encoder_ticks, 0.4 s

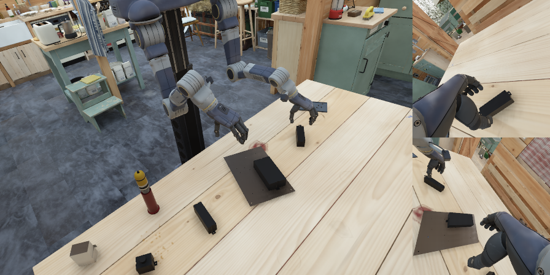R joints 11 25 2 102 24 -97 -33, 502 -212 1004, 0 1 -100, 87 50 0, 81, tips 15 -1 125, 21 95 126, 4 95 126, -13 96 122, -28 96 106. L joints -11 20 1 79 -26 -72 45, 556 190 865, 0 0 -100, -84 -54 0, 65, tips 15 -7 124, 21 -86 125, 4 -87 125, -13 -87 122, -27 -90 109. Torso joints 676. Base. Camera 1007 -695 1562, -63 47 -62, 66 74 -12
2169,2332,2074,3208,2318,943,1668,81,15,-1,125,21,95,126,4,95,126,-13,96,122,-28,96,106,1921,2273,2059,2947,1753,1232,2562,65,15,-7,124,21,-86,125,4,-87,125,-13,-87,122,-27,-90,109,676,0,0,2048

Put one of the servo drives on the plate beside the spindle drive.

2205,2352,2106,3354,2267,810,1781,81,15,-1,124,21,96,126,4,96,126,-13,97,122,-28,97,106,1910,2291,2058,2898,1731,1243,2615,65,15,-8,124,21,-87,125,4,-87,125,-13,-88,122,-27,-90,109,676,0,0,2048
